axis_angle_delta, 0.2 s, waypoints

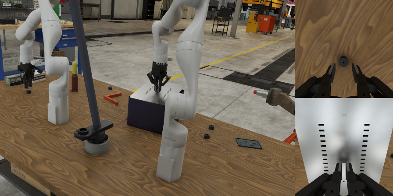R 422 -20 194, 8 1 -100, 21 -98 0, 8. L 169 769 58, 0 0 -100, -86 -51 0, 42. Camera -730 -706 627, 79 51 -35, 57 -82 10

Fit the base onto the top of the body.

right position: -0.2 0.0 -0.1; rotation: 0.73 -0.66 0.19 0.1; gripper: 0.0
